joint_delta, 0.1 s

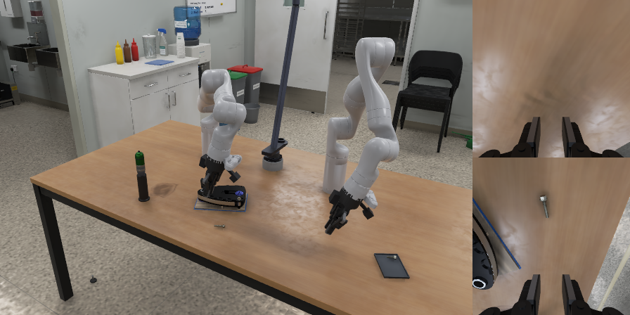R joints 41 62 -1 33 14 95 54, 578 41 160, 2 -28 -96, 99 10 0, 22. L joints -34 35 1 110 -34 45 -53, 461 459 91, 17 -36 -92, 91 42 0, 22. Camera 1561 783 844, -77 -49 -42, -54 84 0

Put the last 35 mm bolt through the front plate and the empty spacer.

R535528498513517457512499 L453520521447532562536500
